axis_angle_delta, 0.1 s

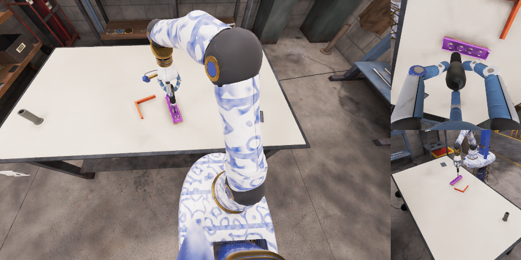R 494 239 202, 1 1 -100, 100 4 1, 29, tips 0 -23 145, 19 11 146, -19 11 146. Base. Camera 4 148 701, 48 -2 -88, -5 -100 0

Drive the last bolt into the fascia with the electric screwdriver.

position: 0.0 -0.1 -0.3; rotation: -0.04 -0.06 -1.00 0.9; gripper: 1.4; thumb: 0.0 2.2 -1.1; index: -2.7 -1.6 -1.7; middle: 2.6 -1.6 -1.7
